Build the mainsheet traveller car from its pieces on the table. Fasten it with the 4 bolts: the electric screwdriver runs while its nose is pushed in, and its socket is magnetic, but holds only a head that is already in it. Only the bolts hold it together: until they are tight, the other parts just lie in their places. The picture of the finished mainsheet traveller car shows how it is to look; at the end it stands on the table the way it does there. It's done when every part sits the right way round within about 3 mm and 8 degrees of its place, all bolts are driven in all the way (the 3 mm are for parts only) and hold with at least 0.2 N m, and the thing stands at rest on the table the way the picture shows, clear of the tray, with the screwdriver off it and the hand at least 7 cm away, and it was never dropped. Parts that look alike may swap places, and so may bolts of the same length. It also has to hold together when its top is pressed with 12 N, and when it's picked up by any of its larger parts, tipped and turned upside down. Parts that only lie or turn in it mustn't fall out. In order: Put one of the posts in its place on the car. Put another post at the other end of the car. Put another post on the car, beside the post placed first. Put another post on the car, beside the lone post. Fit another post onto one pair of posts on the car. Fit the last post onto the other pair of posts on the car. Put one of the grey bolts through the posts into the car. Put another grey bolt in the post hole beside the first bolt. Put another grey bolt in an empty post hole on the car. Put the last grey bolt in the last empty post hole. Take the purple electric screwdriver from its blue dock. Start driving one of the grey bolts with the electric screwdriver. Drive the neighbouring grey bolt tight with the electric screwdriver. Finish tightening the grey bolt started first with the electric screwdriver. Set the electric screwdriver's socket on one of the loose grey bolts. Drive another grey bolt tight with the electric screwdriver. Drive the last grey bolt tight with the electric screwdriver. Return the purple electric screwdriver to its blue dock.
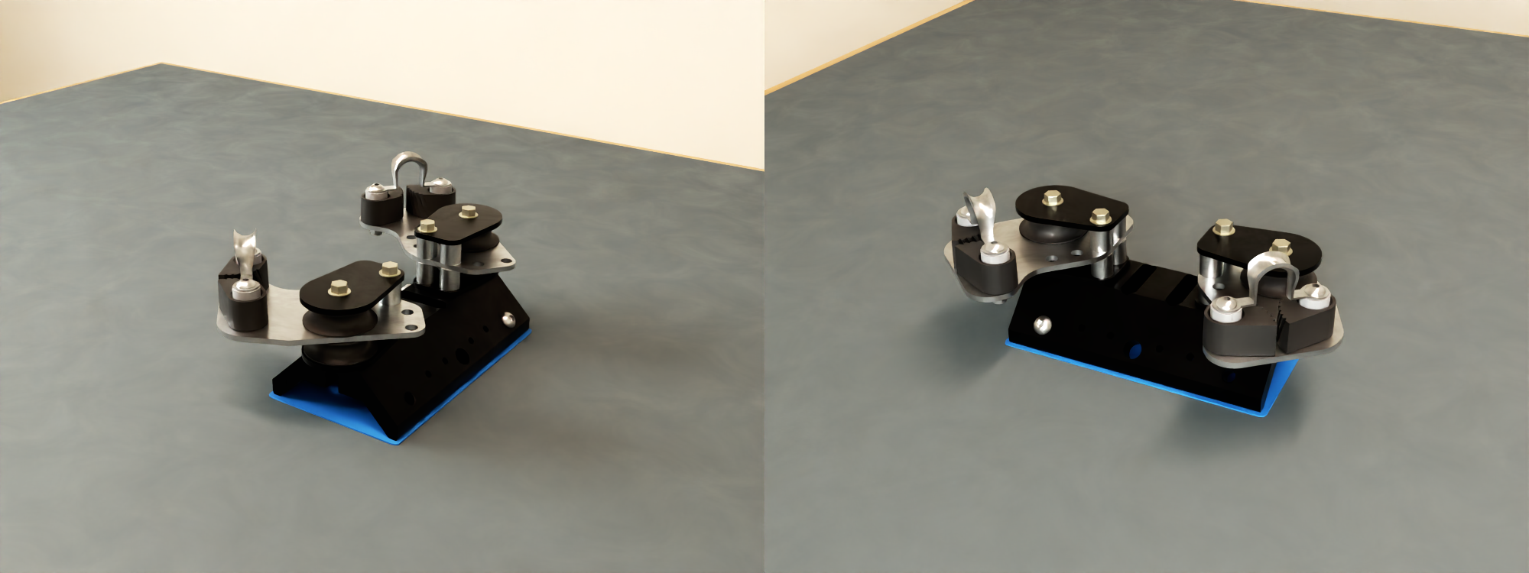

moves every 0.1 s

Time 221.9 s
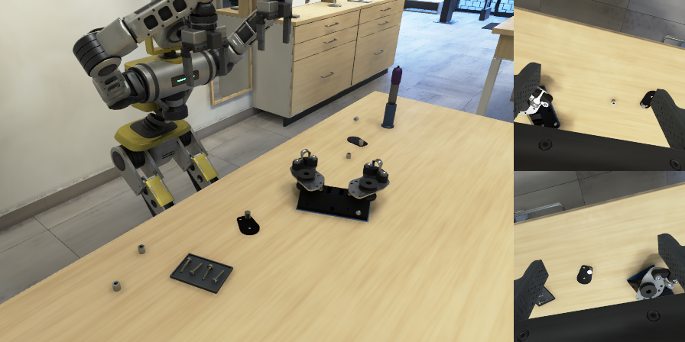C531 R464581505500600500564500577110e404559483 L509572557500600500564500577110e513550620

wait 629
R500499500 L500499500
R500496500 L500496500
R500489500e500489500 L500489500e500489500
R500482500e499480499 L500482500e501480501
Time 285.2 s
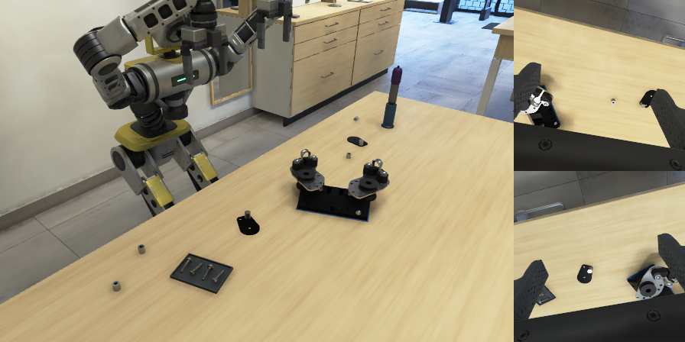C531 R464579505500600500564500577110e404558483 L509569557500600500564500577110e513549620

R500476500e499474499 L500476500e502473501
R500472500e500471499 L500472500e501471501
R500469500e500468499 L500468500e501467500
R500467501e500465497 L499467500e503464501
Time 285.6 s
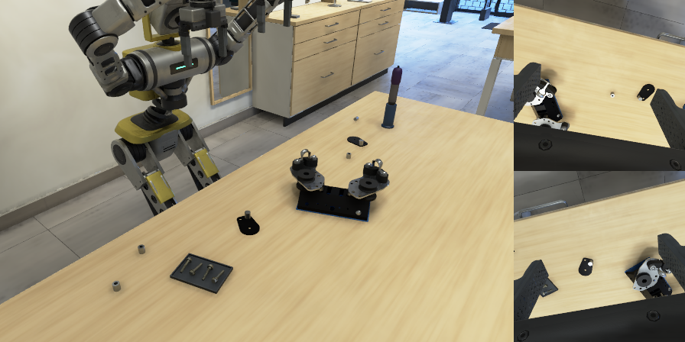C531 R464567505500600500564500577110e404546484 L509557557500600500564500577110e512537620

R500467500e500464495 L500468500e506463501
R500470500e500465493 L500470500e508463502
R500474500e500468490 L500473499e511466502
R500479500e501473489 L500479499e514471501
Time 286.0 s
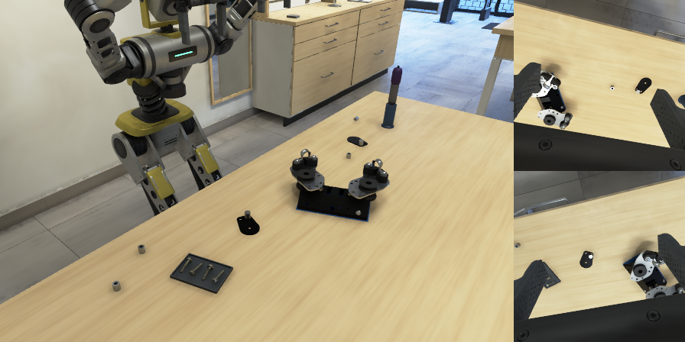C531 R464554505500600500564499577110e403534486 L509544557500600499564501577110e510525620

R501486500e501479488 L500486500e515478502
R501494500e501487489 L500493500e513485502
hold
hold
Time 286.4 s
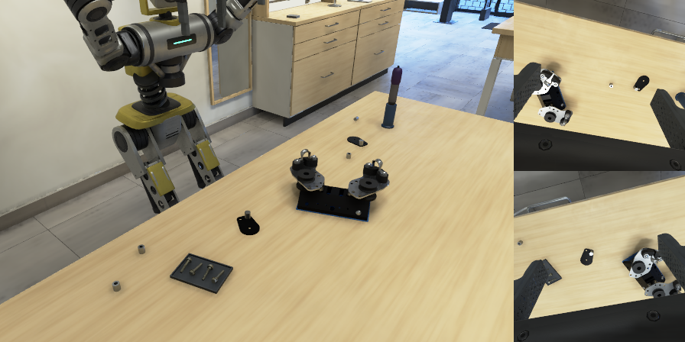C531 R464550505500600500564500577110e404528483 L509541557500600500564500577110e513519620

hold
L500499500
hold
hold
hold
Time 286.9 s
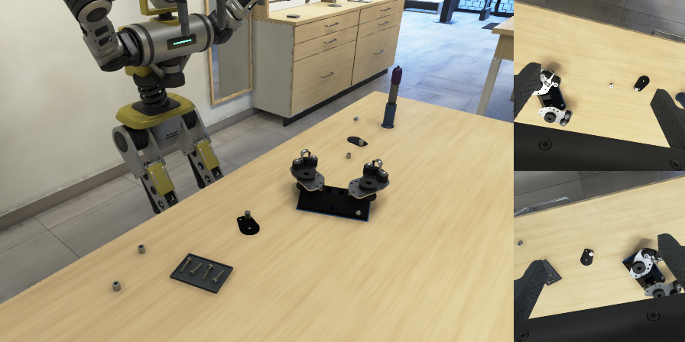C531 R464550505500600500564500577110e404529484 L509541557500600500564500577110e513520620

B500500497
R497499498500501500500 L499500497500501500500 B501500487
R490499495500503500500 L496500490500503500500 B501500471
R483500491500505500500e482499495 L492500482500505500500 B502500455
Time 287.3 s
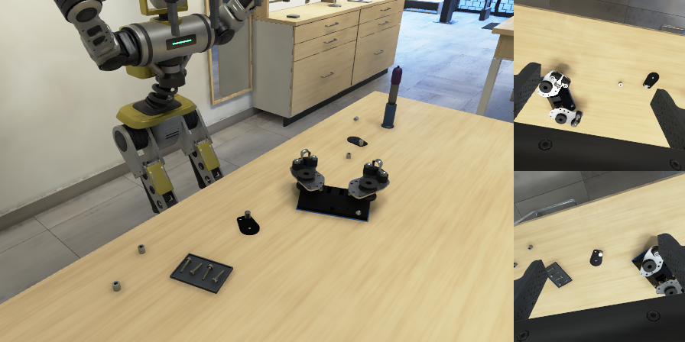C531 R457550501500600500570500571110e398529483 L506541549500600500571501571110e513520614

R479500490500506500500 L489500479500506500500 B503500443
R480500492500506500500e478499498 L489500481500506500500 B503500435
R484500495500505500500 L491500486500505500500 B503500431
R489499498500503500500 L493499492500503500500 B503500433
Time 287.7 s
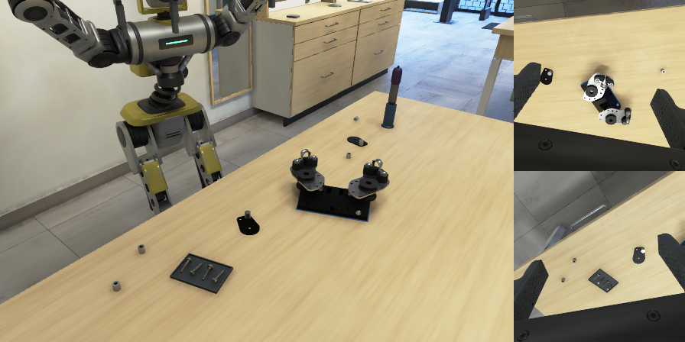C531 R431550492500600500587500549110e370529488 L491541524500600500587500549110e513518588

R496500500 L498500498 B503500440
R505500501500499500500 L505500503500499500500 B502500452
R513500501500496500500 L510500509499496500500 B501500466
R520500502500494500500 L514500514499494500500 B501499483
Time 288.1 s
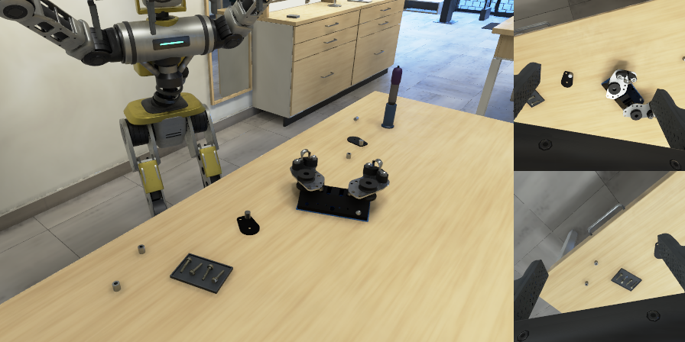C531 R421550490501600500591499540110e357529495 L484541516500600500592500540110e513519574

R524500502500494500500 L517500516500494500500 B506499496
R522500501500494500500 L516500515500494500500 B519500501
R516500500500496500500 L512500510500496500500 B535501501
R509501498 L507501503501498500500 B548500500
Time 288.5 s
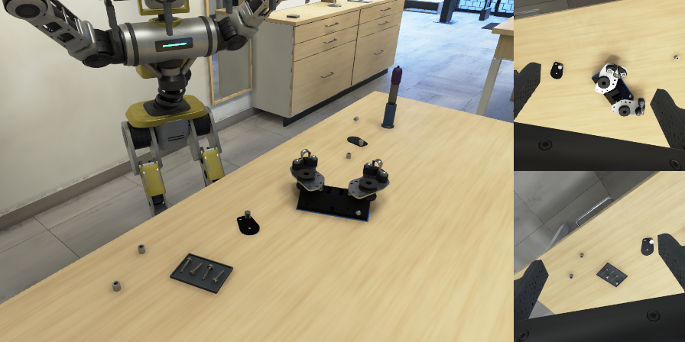C531 R432550485501600500588499547110e367527488 L493540516500600499589501546110e521520573

Re505503498 B553500499
B550500499
B539500500
R500499502500499500500 L500499502 B524500500
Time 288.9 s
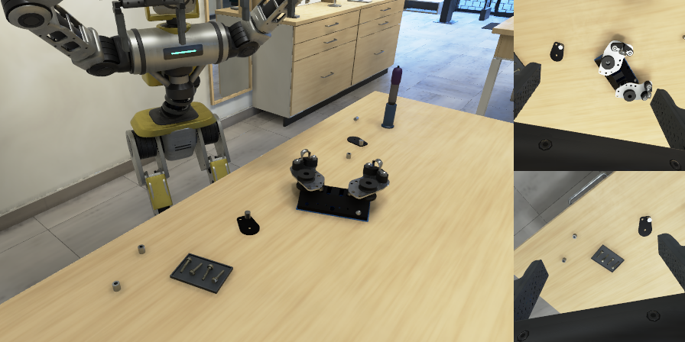C531 R443550464500600501588499547110e378528469 L504541495500600500588500547110e531520554

R499499503 B508500502
R502499503500499500500 L501499505499499500500 B500500513
R510499504499497500500 L506499510499497500500e505497511 B499500529
R520500503499495500500 L513500514500495500500 B501500545
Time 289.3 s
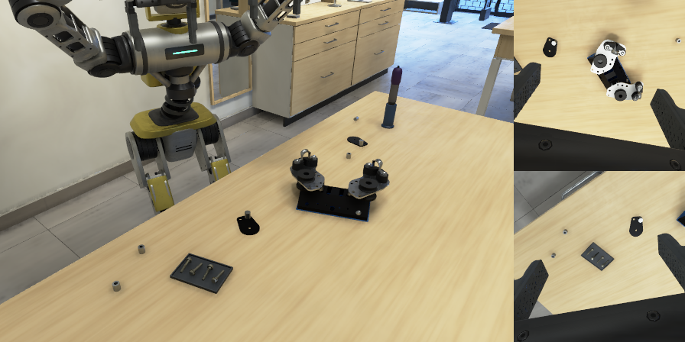C531 R452550466501600500584499555110e385528465 L510540502500600500584500554110e534520558

R523500504500494500500 L516501517500493500500e508499520 B502500557
R521500505500494500500 L513500518500494500500 B503500566
R516500506500495500500 L508499516500495500500e503499516 B504500569
R510500504500497500500 L505500509 B504500568
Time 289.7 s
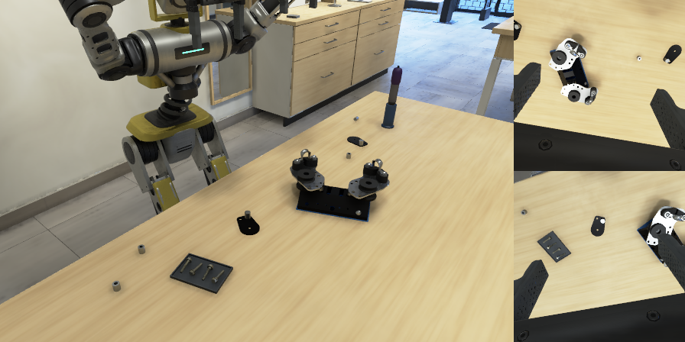C531 R479550474500600500566500575110e412527459 L525541525500600500566500575110e535520585

B503500562
R496500498500501500500 L498499496500501500500 B502500551
R489500494500503500500 L495499490500503500500 B502500537
R484500490500505500500 L494500482500505500500 B501500520
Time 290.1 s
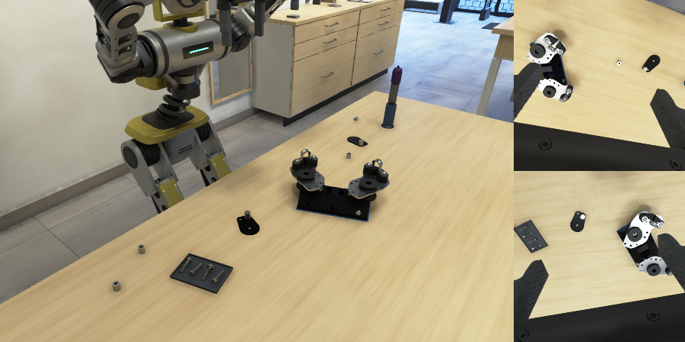C531 R489550479500600500557500582110e429527456 L529541535500600499557501582110e531519599

R481500487500507500500 L493500477501506500500 B505500506
R481500488500506500500 L493500478501506500500 B516500499
R486501490500505500500 L495501483500505500500 B532500498
R495501494 L500502490 B542500499
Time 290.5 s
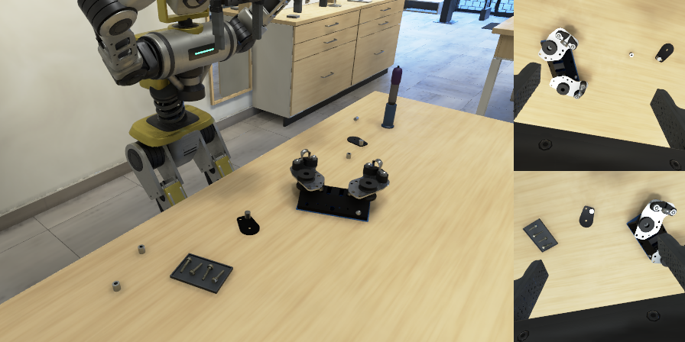C531 R489550469500600500563500577110e428528449 L533541522500600500563500578110e534518588

R500501497 L502501496e503504495 B543500500
R499500500 B534500500
R498499501 L498499501 B517500500
hold
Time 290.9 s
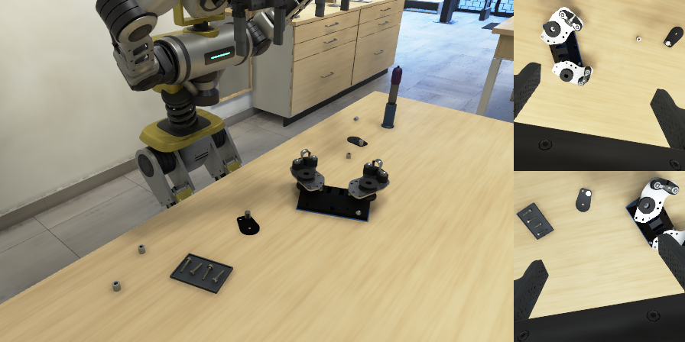C531 R499550461500600500564500577110e438529439 L543541513500600500563500578110e546520577

hold
hold
hold
hold
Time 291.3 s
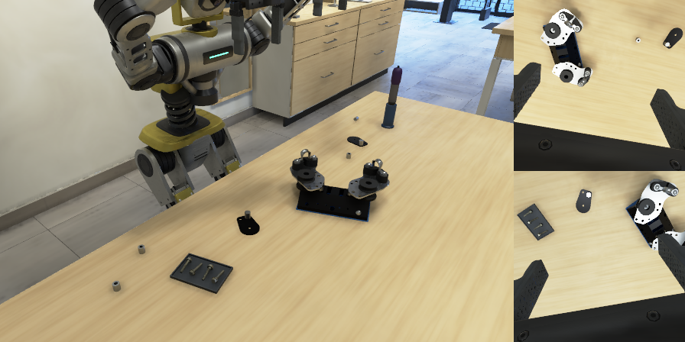C531 R498550462500600500563500577110e438529440 L542541514500600500563500578110e546519578

hold
hold
hold
hold
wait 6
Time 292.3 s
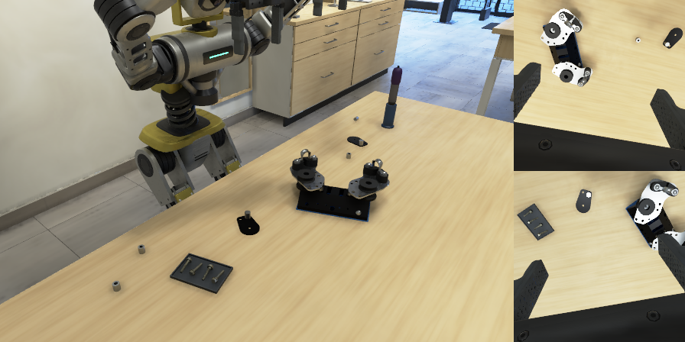C531 R498550462500600500563500577110e438529440 L542541514500600500563500578110e546519578

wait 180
R500500500500500500497 L500500500500500500497
R499502497500501500507 L501503501
R497506493500502500492e492501497 L504507503500500500490e502501507
R493513486500503499500e482502495 L508516507e502501515
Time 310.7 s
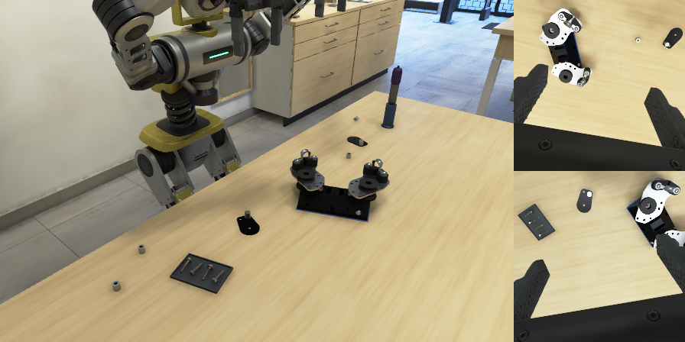C531 R497551461500600500564500576102e437529439 L543542515500600500563500578097e546520579

R488520477500505499486e472503493 L512526511500500500486e504504521
R484526470501507498500e465505493 L516534514
R482529466501508498488e464510491 L520540515500500500487
R478531465501508498500 L521543517
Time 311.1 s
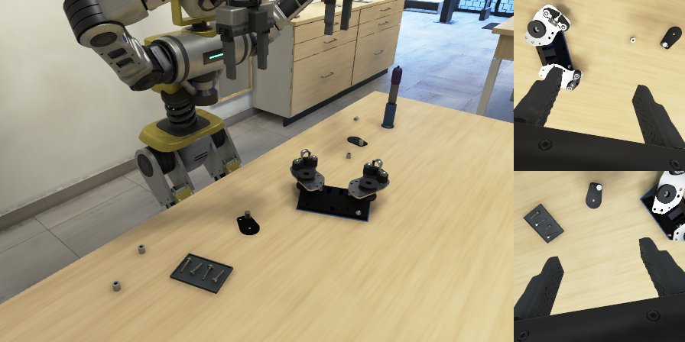C531 R491562449503600501571498570076e423532436 L549556520500600500563500578070e550524588

R475532465501508499490 L521544519500501500489
R471532467500508499500e465525491 L520544518e512523524
R468531471500508499489 L519544516500500500490
R464531475500507500500 L517542514
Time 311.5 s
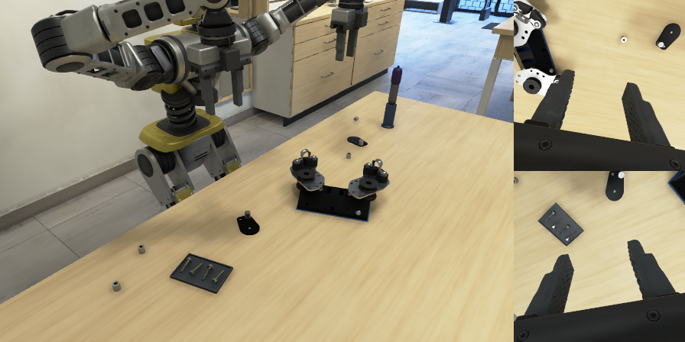C531 R479575435505600502579495561055e408543431 L558575528500600500564500577049e556534598

R460531480500505501491 L516542513500500500492
R457530485500504501500 L514542512e505519515
R454528489500504501492 L513542512500500500493
R454527492499504502500 L512543510
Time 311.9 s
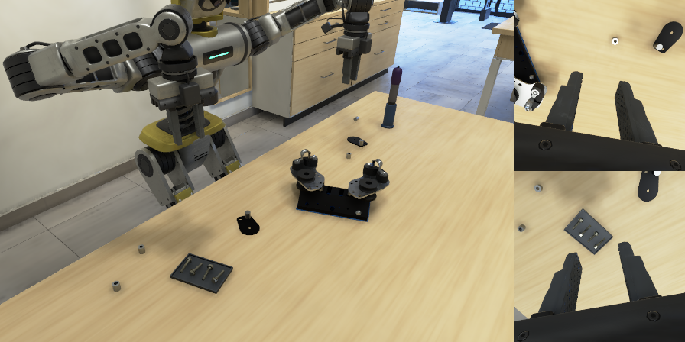C531 R461588428504600502583496555038e391557433 L564593533500600500564500577034e559543605

R455528496499503502493 L511545508500500500495
R458531498500502502500 L510545508e504516507
R462534498500502502496 L509543507500501500497
R467537498500502502500 L508542506
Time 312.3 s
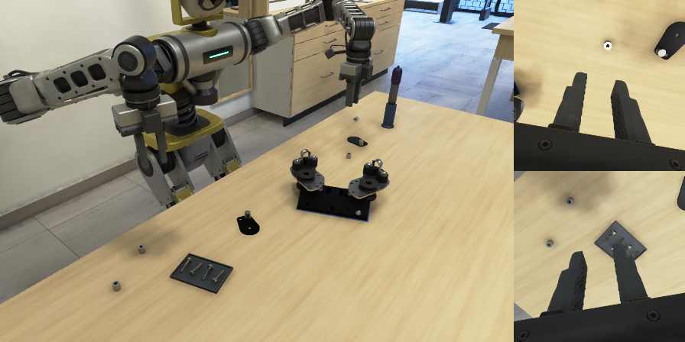C531 R443602426502600501585498552027e376572440 L569612536499600500564500577026e561551608

R472540498e477531523 L506542505
R478542498500501501500 L505541503
R483544498500501501497e483514521 L504541502
R487545499500501501507 L503540502
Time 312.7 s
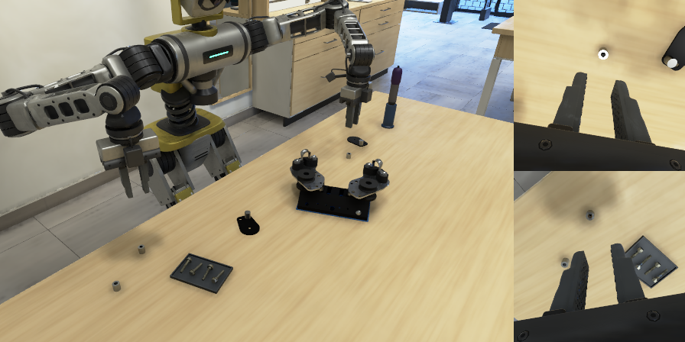C531 R433620425500600501586499551024e367582450 L571630538499600500564500577026e563557607

R492544499 L502538502500500499503
R496543499 L501531502
R498541498 L500521501499500500495
R499534499 L500511500
